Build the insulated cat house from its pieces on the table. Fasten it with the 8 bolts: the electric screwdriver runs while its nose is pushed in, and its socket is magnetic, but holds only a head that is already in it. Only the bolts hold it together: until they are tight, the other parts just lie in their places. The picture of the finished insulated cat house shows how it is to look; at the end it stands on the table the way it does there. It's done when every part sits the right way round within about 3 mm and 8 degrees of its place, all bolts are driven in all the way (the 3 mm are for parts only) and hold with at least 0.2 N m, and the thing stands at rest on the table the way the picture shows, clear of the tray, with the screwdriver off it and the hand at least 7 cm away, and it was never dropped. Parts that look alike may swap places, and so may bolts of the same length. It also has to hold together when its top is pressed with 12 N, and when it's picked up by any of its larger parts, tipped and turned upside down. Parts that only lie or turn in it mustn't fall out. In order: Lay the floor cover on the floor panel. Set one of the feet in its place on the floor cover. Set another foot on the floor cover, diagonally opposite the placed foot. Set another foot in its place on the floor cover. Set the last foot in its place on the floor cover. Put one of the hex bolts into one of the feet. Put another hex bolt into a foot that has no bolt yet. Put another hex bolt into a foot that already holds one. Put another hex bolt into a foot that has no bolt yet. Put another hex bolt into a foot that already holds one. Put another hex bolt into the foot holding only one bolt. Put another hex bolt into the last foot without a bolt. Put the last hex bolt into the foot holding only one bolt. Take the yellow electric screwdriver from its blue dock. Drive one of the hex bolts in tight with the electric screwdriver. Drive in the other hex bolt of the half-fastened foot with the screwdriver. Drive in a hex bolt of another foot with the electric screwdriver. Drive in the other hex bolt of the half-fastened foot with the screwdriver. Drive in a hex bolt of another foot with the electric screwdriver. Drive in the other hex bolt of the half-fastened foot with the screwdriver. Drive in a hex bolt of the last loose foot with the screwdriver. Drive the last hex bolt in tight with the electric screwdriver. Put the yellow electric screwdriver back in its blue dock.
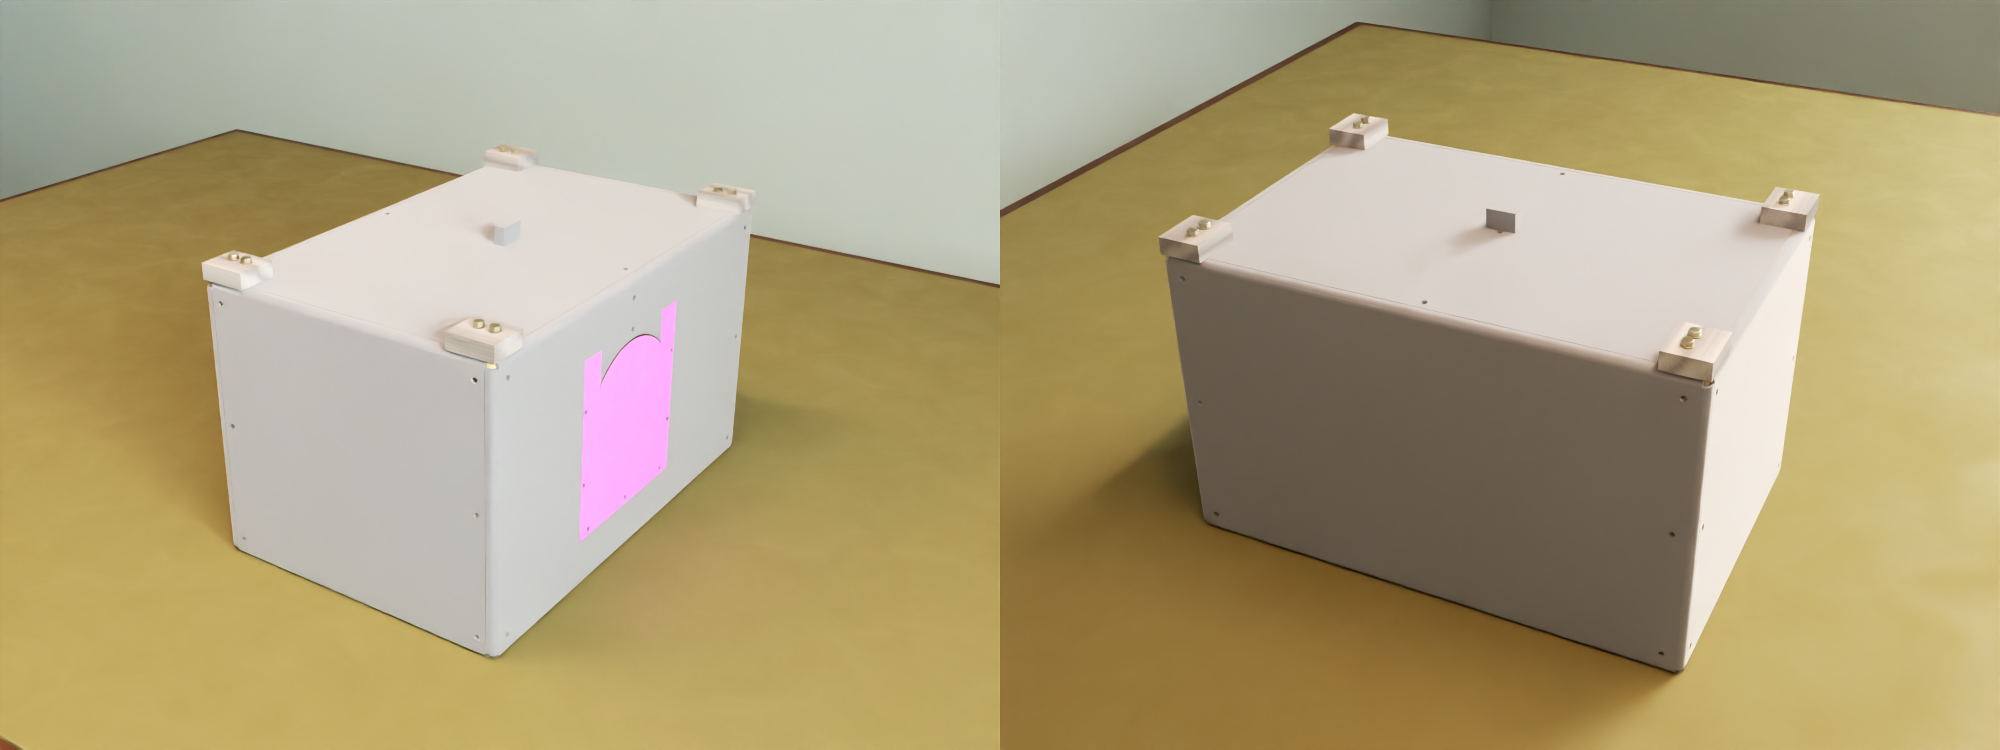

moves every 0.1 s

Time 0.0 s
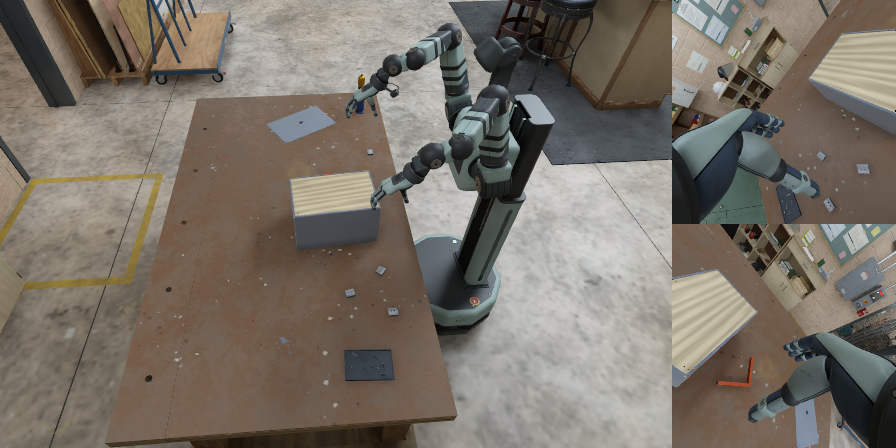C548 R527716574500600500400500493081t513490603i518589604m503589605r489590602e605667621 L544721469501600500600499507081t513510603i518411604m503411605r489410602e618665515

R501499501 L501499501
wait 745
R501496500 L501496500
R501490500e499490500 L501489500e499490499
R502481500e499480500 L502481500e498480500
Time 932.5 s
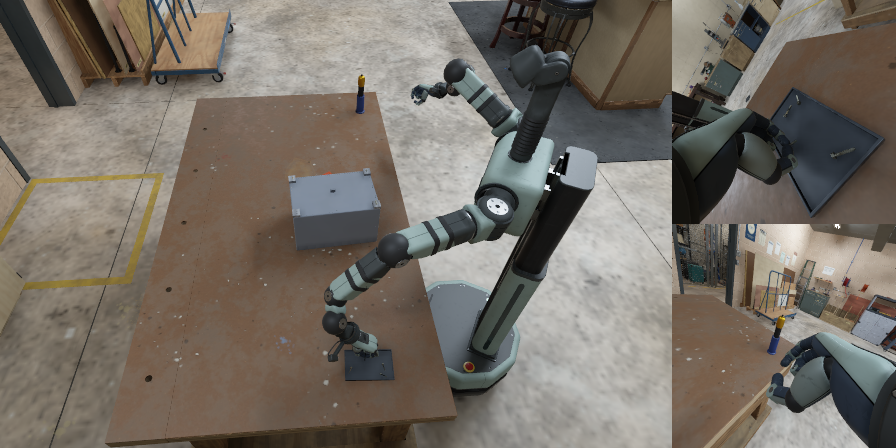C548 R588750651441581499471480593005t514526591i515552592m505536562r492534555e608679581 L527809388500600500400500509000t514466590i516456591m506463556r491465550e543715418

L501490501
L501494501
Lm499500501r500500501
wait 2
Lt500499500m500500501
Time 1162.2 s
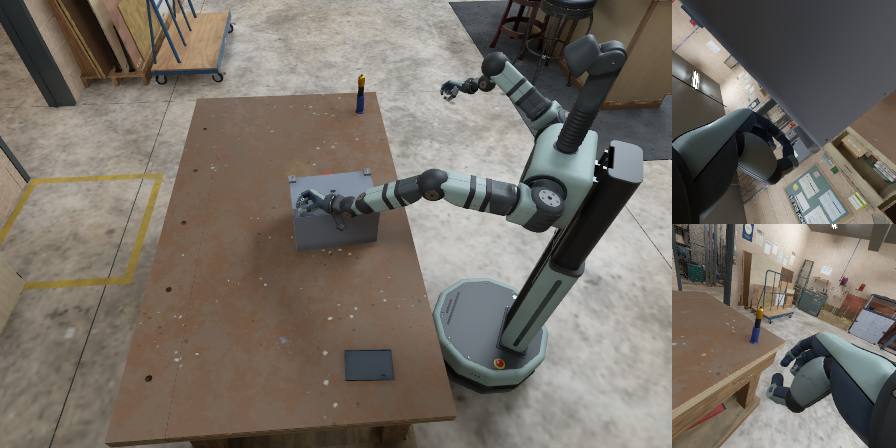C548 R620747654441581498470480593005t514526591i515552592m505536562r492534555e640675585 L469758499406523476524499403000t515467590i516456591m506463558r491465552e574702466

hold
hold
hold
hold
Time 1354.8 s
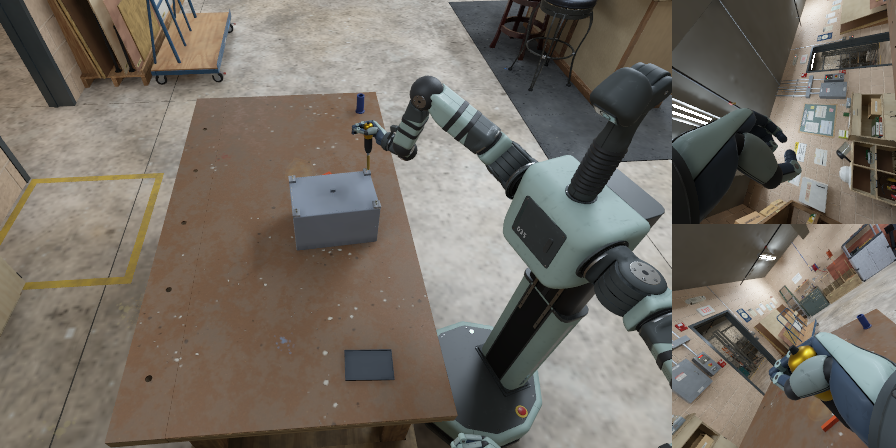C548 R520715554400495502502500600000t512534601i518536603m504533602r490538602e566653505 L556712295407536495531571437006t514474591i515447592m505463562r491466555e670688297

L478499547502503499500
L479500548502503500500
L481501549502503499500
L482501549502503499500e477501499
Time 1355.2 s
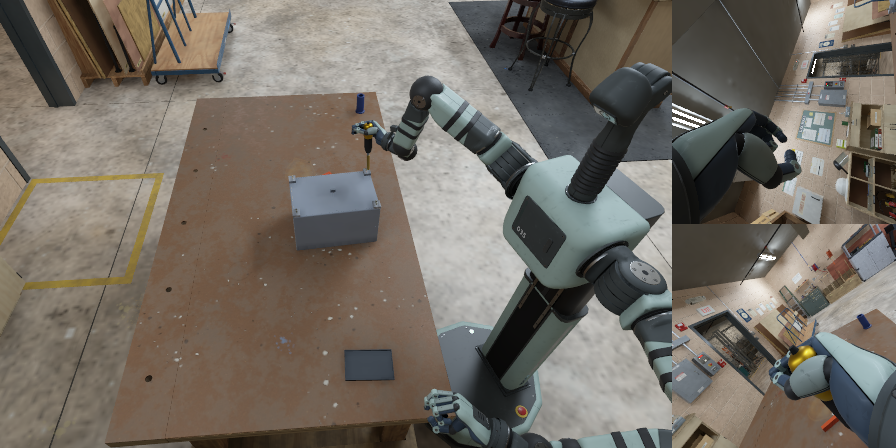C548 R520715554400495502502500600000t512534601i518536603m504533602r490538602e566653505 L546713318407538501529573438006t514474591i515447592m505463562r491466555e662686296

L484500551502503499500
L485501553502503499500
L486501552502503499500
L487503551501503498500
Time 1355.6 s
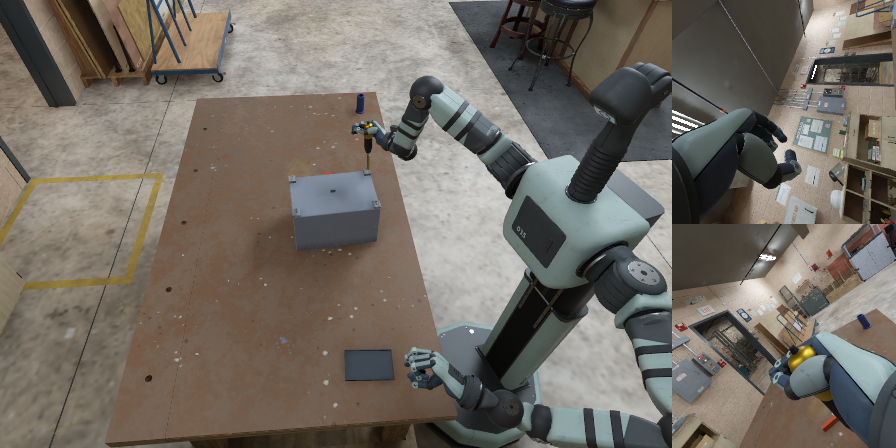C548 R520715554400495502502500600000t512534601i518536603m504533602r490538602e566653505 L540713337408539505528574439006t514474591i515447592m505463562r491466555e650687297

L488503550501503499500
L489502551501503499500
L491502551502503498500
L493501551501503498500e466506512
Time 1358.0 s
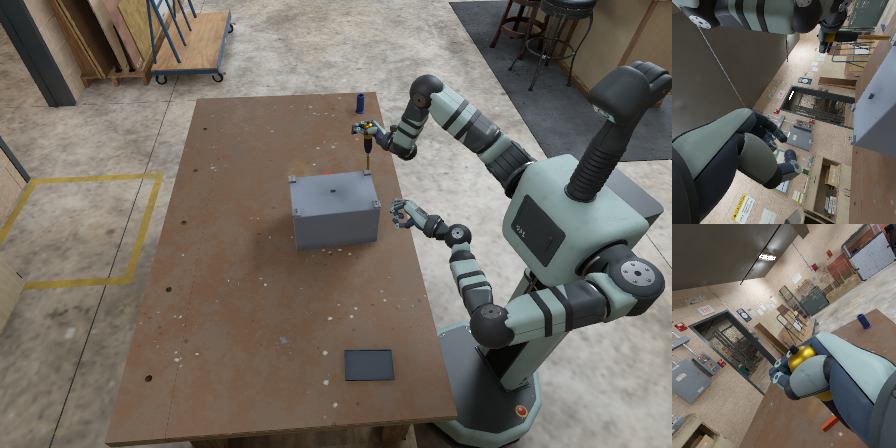C548 R520715554400495502502500600000t512534601i518536603m504533602r490538602e567652506 L543721454421557522532569435006t514474591i515447592m505463562r491466555e588700355

hold
hold
hold
hold
hold
hold
hold
hold
hold
hold
hold
hold
hold
hold
hold
hold
Rt510521490
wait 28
Ri495473479
Rt511521490
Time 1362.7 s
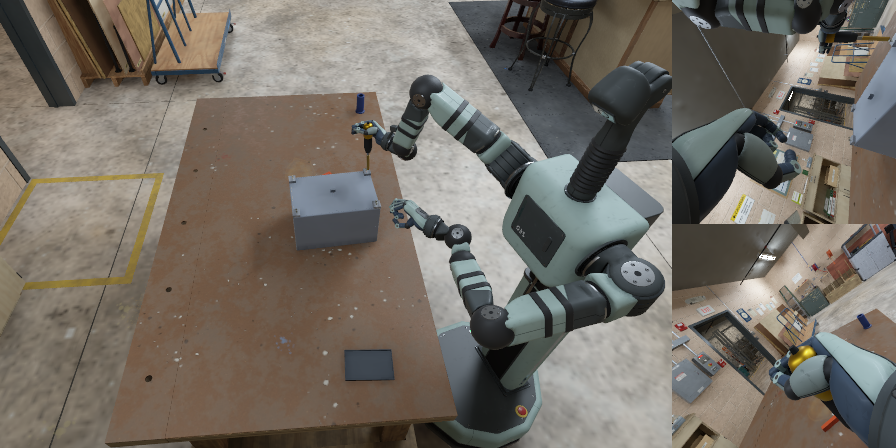C548 R520715554400495502502500600000t512534601i518536603m504533602r490538602e567652506 L543721454421557522532569435006t514474591i515447592m505463562r491466555e588700355

hold
Ri495472478
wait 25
Ri495472478
hold
hold
hold
hold
hold
Rt510520491
hold
hold
hold
Rt510521490
hold
hold
hold
hold
hold
hold
hold
hold
Ri495472478
hold
hold
hold
hold
hold
hold
hold
hold
hold
hold
hold
hold
hold
hold
hold
hold
hold
hold
hold
hold
hold
hold
Ri495472478
hold
hold
hold
hold
hold
hold
hold
hold
hold
hold
hold
hold
hold
hold
hold
hold
hold
R502498499501500500500
R502497499502500501500
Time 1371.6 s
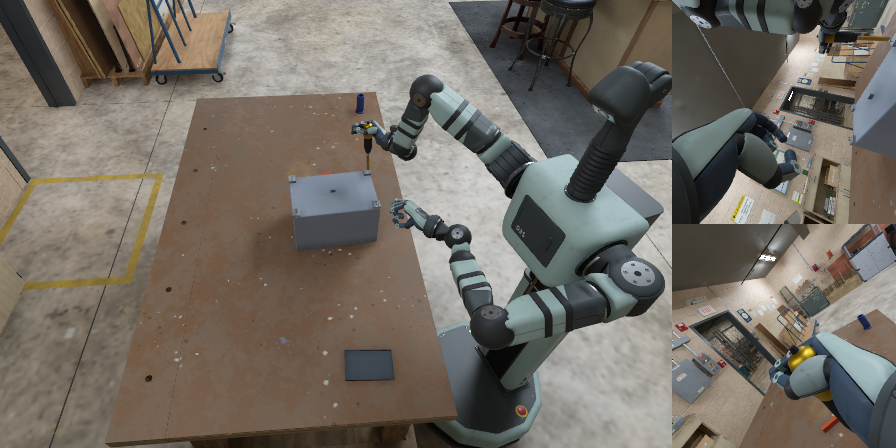C548 R520715554400495502502499600000t513534601i518537603m504532602r490538602e567652506 L543721454421557522532569435006t514474591i515447592m505463562r491466555e588700355

hold
L502499500
R502498499500500500500i495472478
hold
hold
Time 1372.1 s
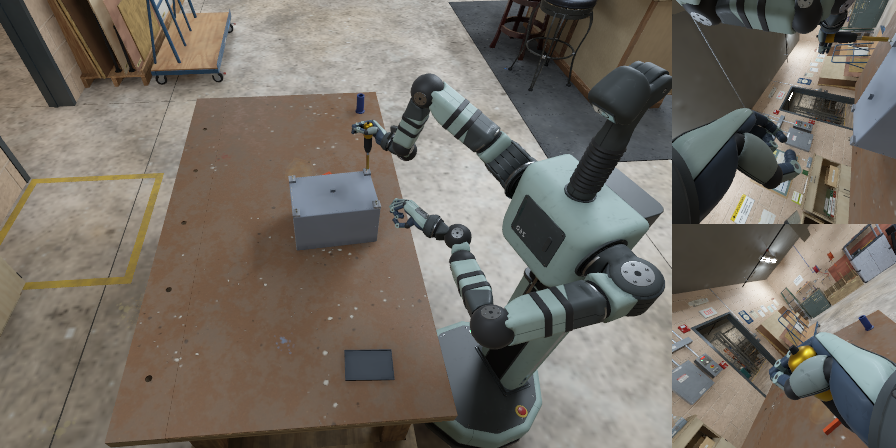C548 R520715554400494502502499600000t513534601i518537603m504532602r490538602e568652508 L543721454421557522532569435006t514474591i515447592m505463562r491466555e588700355

hold
hold
hold
hold
hold
hold
hold
hold
hold
hold
hold
hold
hold
hold
hold
hold
hold
hold
hold
Ri495472478
hold
hold
hold
hold
hold
hold
hold
hold
hold
hold
hold
hold
hold
hold
hold
hold
hold
hold
hold
hold
hold
Ri495472478
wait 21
Ri495472478
hold
hold
hold
hold
hold
hold
hold
hold
Rt509520491
hold
hold
hold
hold
hold
Ri495472478
hold
hold
hold
hold
hold
hold
hold
hold
hold
hold
hold
hold
hold
hold
hold
hold
hold
hold
hold
Ri495472478
hold
hold
hold
hold
hold
hold
hold
hold
hold
hold
hold
hold
hold
hold
hold
hold
hold
hold
Ri495472478
hold
hold
hold
hold
hold
hold
hold
hold
hold
hold
hold
hold
hold
hold
hold
hold
hold
hold
hold
Ri495472478
hold
hold
hold
hold
hold
hold
hold
hold
hold
hold
hold
hold
hold
hold
hold
hold
hold
hold
hold
Ri495472478
hold
hold
hold
hold
hold
hold
hold
hold
hold
hold
hold
hold
hold
R503496499
R502491498
R501485498
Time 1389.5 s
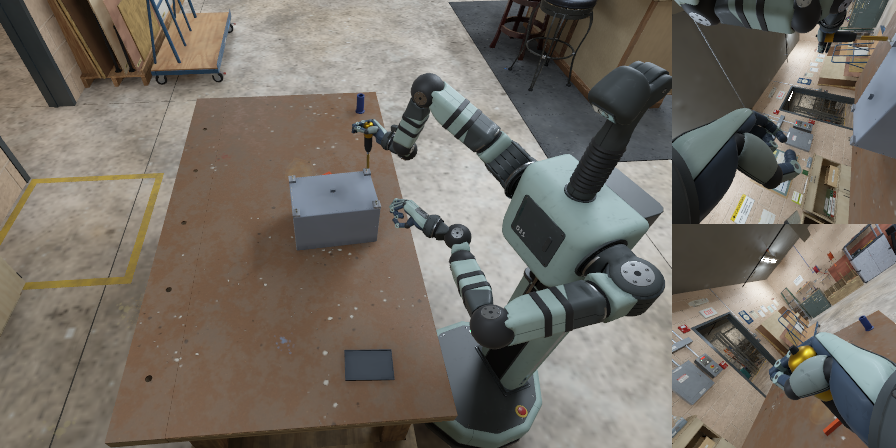C548 R520714554400494502502499600000t513534601i518537603m504532602r490538602e568651507 L543721454421557522532569435006t514474591i515447592m505463562r491466555e588700355

R494482498500501500500
R485482497
R472486496501502501500i495472478
R461492495e493506491
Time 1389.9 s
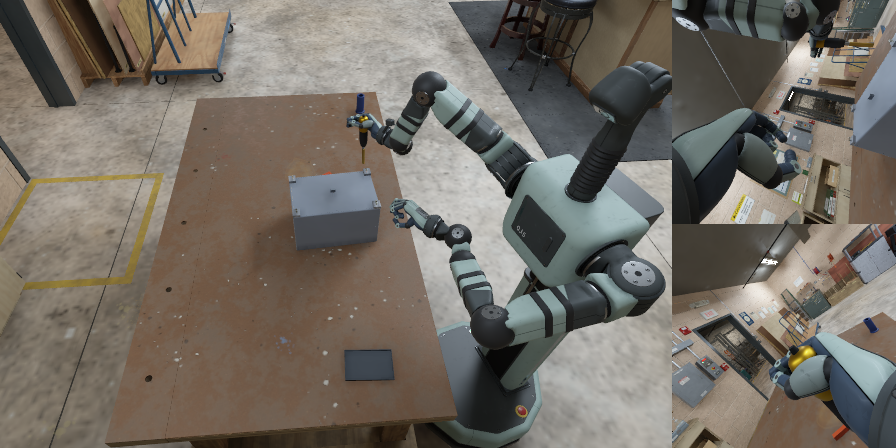C548 R513707553400493503503498600000t513534601i518537603m504532602r490538602e567648502 L543721454421557522531569435006t514474591i515447592m505463562r491466555e588700355

R454498495
R450501493501500500500
R449501492501499500500
R449499492501498500500e481523483
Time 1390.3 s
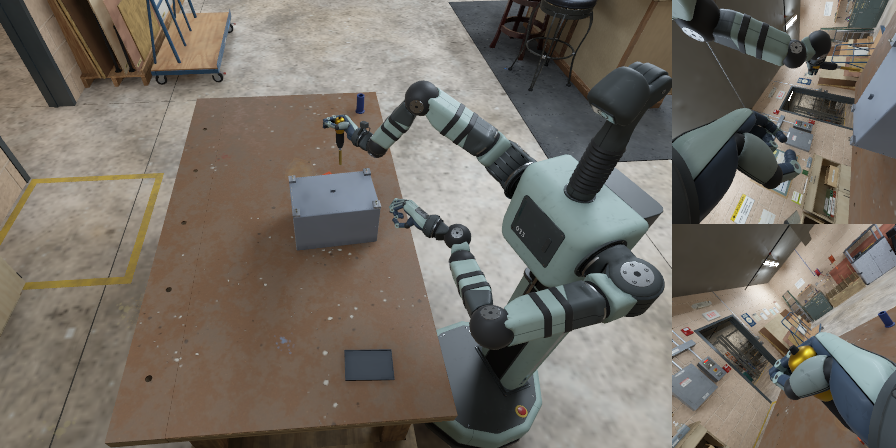C548 R492708551400492503504497600000t513534601i518537603m504532602r490538602e562654498 L543721454421557522532569435006t514474591i515447592m505463562r491466555e588701355

R450498491501497500500
R451498489501496500500
R452498488501494500500
R452497486501493501500e487532488
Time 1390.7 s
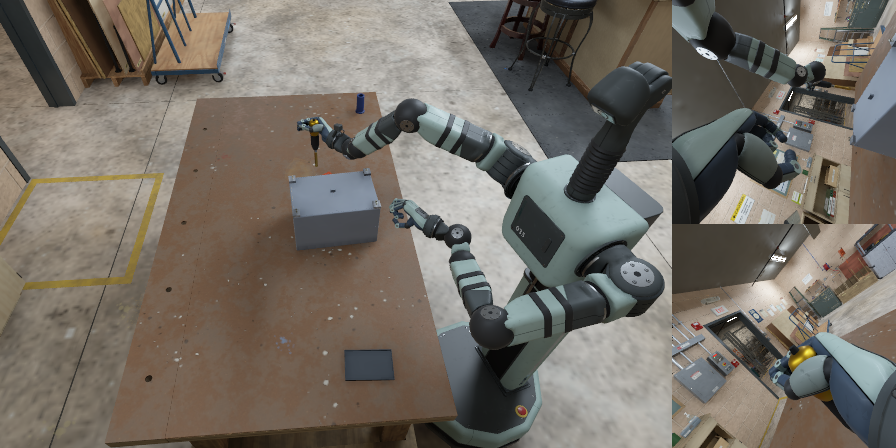C548 R471708547400491497498495600000t513534601i518537603m504532602r490538602e556664492 L543721454421557522532569435006t514474591i515447592m505463562r491466555e588700355

R457501486500493500500
R463505486500493500500
R472508489501493500500
R483509493501495500500
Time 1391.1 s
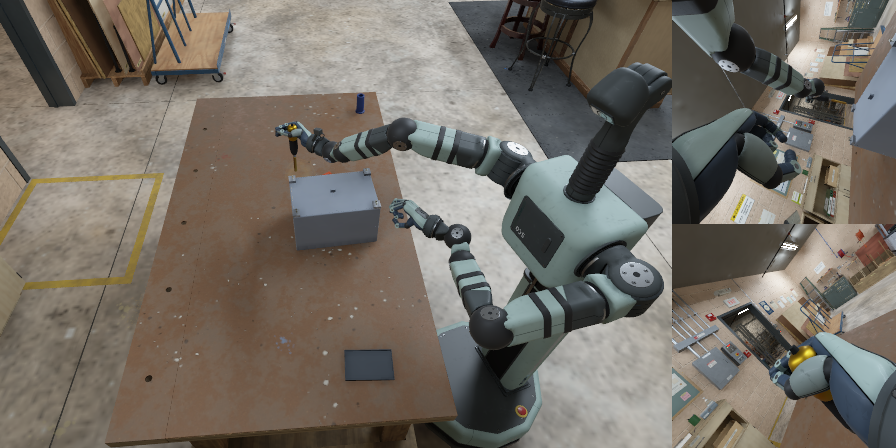C548 R454710542401490488488495599000t513534601i518537603m504532602r490538602e552677491 L543721454421557522532569435006t514474591i515447592m505463562r491466555e588701355

R493508497501497500500
R500505499
R503502499
hold
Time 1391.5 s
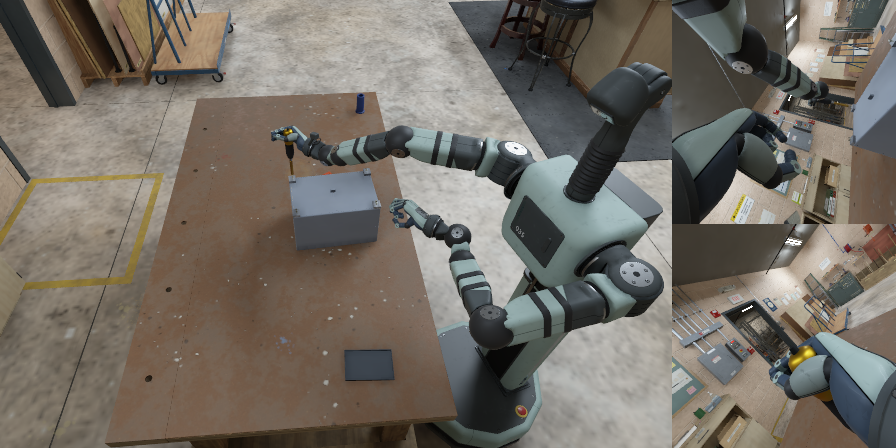C548 R451714542402490485485494599000t513534601i518536603m504532602r490538602e552683491 L543721454421557522532569435006t514474591i515447592m505463562r491466555e588701355

R503498499i495472478
hold
hold
hold
hold
hold
hold
hold
hold
hold
hold
hold
hold
hold
hold
hold
hold
hold
hold
Ri495472478
hold
hold
hold
hold
hold
hold
hold
hold
hold
hold
hold
hold
hold
hold
hold
hold
hold
hold
hold
Rt510520490
Ri495472478
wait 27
Ri495472478
hold
hold
hold
hold
hold
hold
hold
hold
hold
hold
hold
hold
hold
hold
hold
hold
hold
hold
hold
Rt509520491i495472478
hold
hold
hold
hold
hold
hold
hold
hold
hold
hold
hold
hold
Ri495472478
hold
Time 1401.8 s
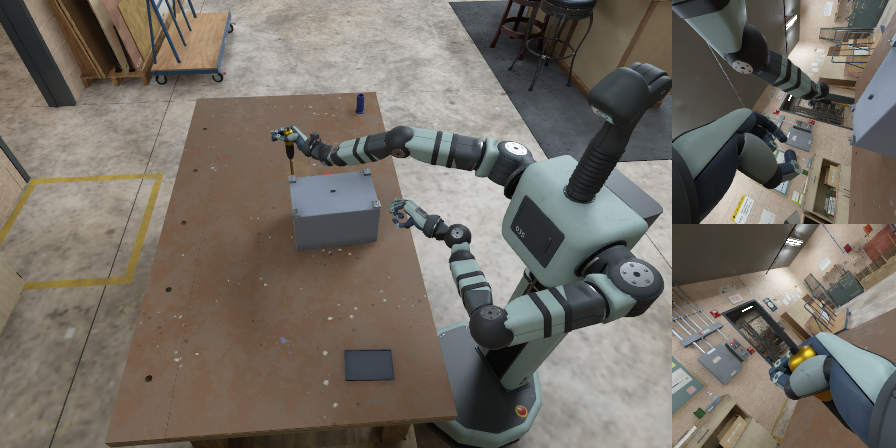C548 R452714542402490485485494599000t513534601i518536603m504532602r490538602e552683491 L543721454421557522532569435006t514474591i515447592m505463562r491466555e588701355

R502499499
R502501500
R502501500
hold
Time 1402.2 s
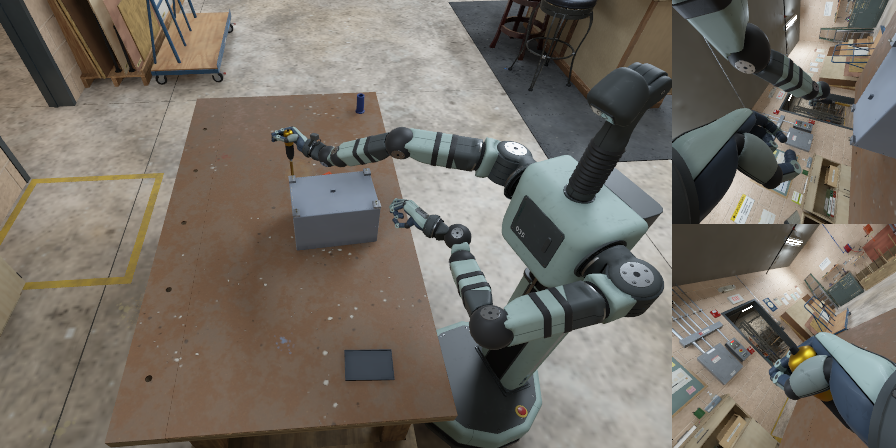C548 R451715542402490485485494599000t513534601i518536603m504532602r490538602e552684492 L543721454421557522532569435006t514474591i515447592m505463562r491466555e588701355

hold
hold
hold
hold
hold
hold
hold
hold
hold
hold
hold
hold
Ri495472478
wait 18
Ri495472478
hold
hold
hold
hold
hold
hold
hold
hold
hold
hold
hold
hold
hold
hold
hold
hold
hold
R503498499
R503500499i495472478 L502501499
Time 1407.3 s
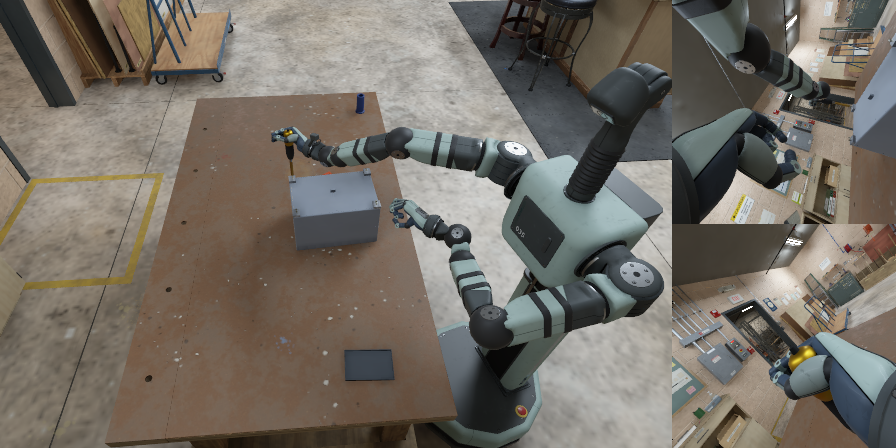C548 R451715542402490485485494599000t513534601i518536603m504532602r490538602e552684492 L543721454421557522532569435006t514474591i515447592m505463562r491466555e588701355

R503501499 L502503499e501507500
hold
hold
hold
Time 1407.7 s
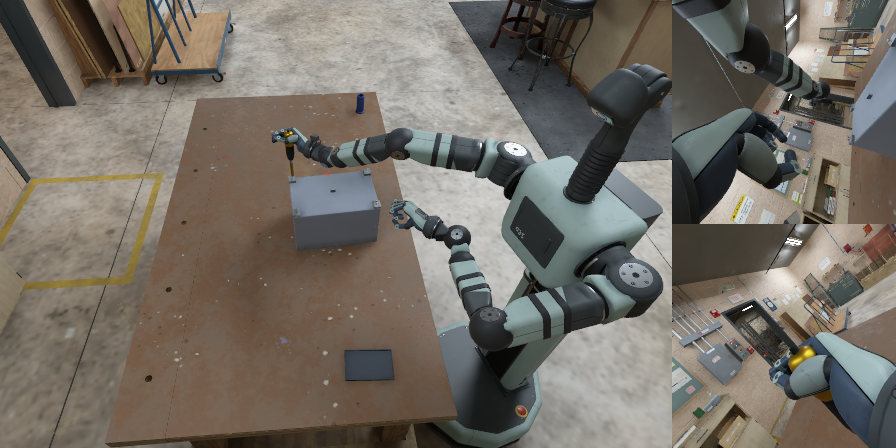C548 R452716542402490485485494599000t513534601i518536603m504532602r490538602e552685492 L543722454421557522532569435006t514474591i515447592m505463562r491466555e588702355

hold
hold
hold
hold
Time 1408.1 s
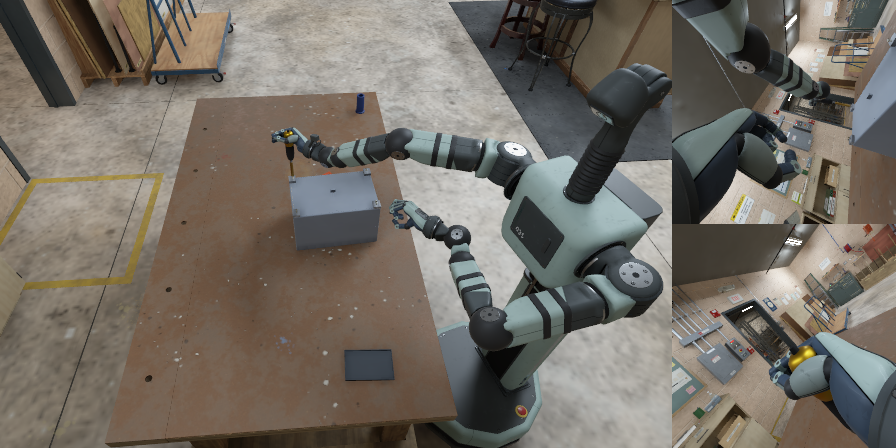C548 R452716542402490485485494599000t513534601i518536603m504532602r490538602e552685492 L543722454421557522532569435006t514474591i515447592m505463562r491466555e588702355

hold
hold
hold
hold
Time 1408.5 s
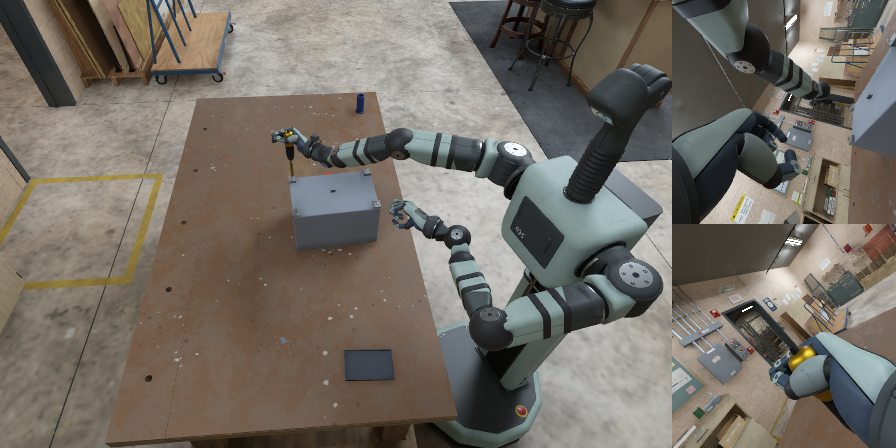C548 R452716542402490485485494599000t513534601i518536603m504532602r490538602e552685492 L543722454421557522532569435006t514474591i515447592m505463562r491466555e588702355

hold
hold
hold
hold
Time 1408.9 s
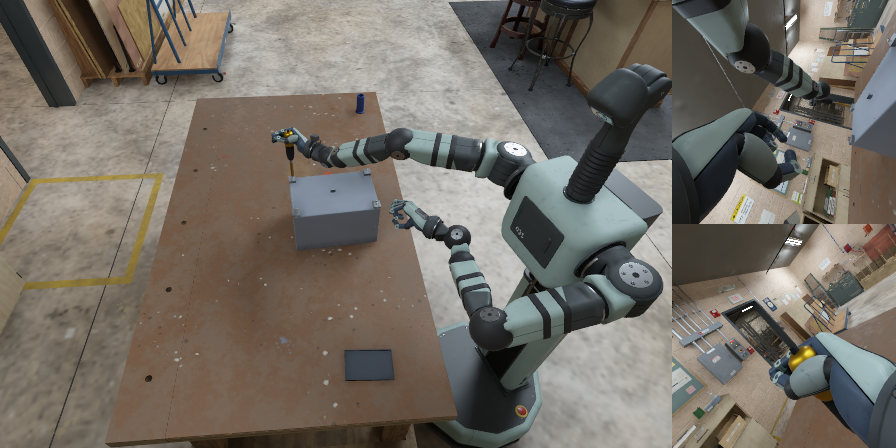C548 R452716542402490485485494599000t513534601i518536603m504532602r490538602e552685492 L543722454421557522532569435006t514474591i515447592m505463562r491466555e588702355

hold
hold
Ri495472478
hold
